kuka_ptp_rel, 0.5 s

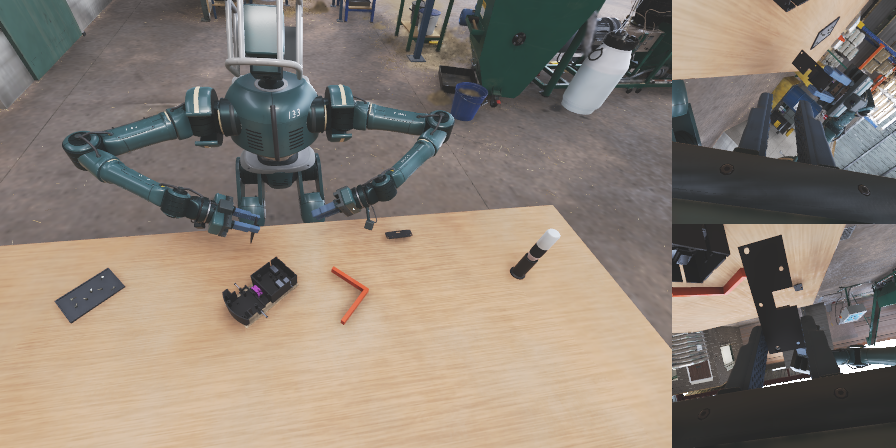R joints 93 64 -101 121 -42 37 119, 383 -77 160, 0 87 -48, -100 1 2, 32. L joints 101 69 -112 122 -30 39 38, 371 106 164, -1 -90 -44, 40 -41 82, 22. Torso joints 284. Base. Camera 1005 12 863, -64 15 -75, 16 99 6

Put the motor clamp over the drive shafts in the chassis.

R: PTP_REL {A1 -14.42, A2 -7.17, A3 11.32, A4 -1.44, A5 13.39, A6 -9.44, A7 -14.87}
R: GRIP(27.0)
L: PTP_REL {A1 -18.25, A2 -3.79, A3 10.43, A4 -4.14, A5 23.83, A6 -2.19, A7 -19.35}
SET_torso({t1 1.3})
